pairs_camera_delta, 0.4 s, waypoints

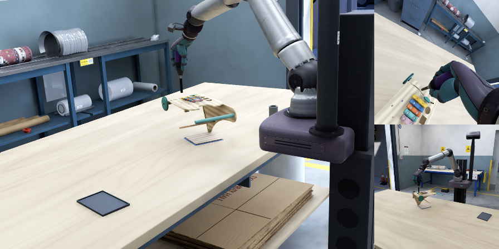R -30 -236 1946, 5 96 28, -58 -20 79, 26, tips 15 25 124, 21 66 126, 4 66 125, -13 59 122, -28 61 109. Base. Camera 622, -6 -96 -28

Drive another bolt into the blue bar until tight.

position x=+0 y=+8 z=-1 grip=-15 thumb thumb_x=+4 thumb_y=+35 thumb_z=-14 index index_x=-1 index_y=-23 index_z=-9 middle middle_x=+1 middle_y=-13 middle_z=-5 ring ring_x=+0 ring_y=+0 ring_z=+0 little little_x=+0 little_y=+0 little_z=+0 | base forward=+0 left=+0 turn_left=+0.0
